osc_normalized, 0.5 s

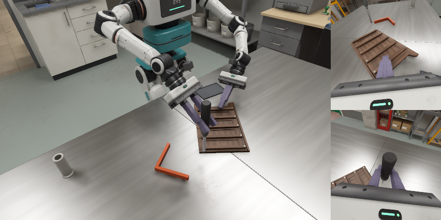R 757 -357 190, 75 13 -64, 17 -98 0, 31. L 589 -104 37, 25 -78 -57, -95 -30 0, 0. Base. Camera 1119 -747 703, -65 41 -64, 58 81 -8

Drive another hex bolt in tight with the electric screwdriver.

[-0.156, 0.155, -0.079, 0.000, 0.000, 0.000, 1.00, 0.000, 0.000, 0.000, 0.000, 0.000, 0.000, 1.00, 0.000, 0.000, 0.000]
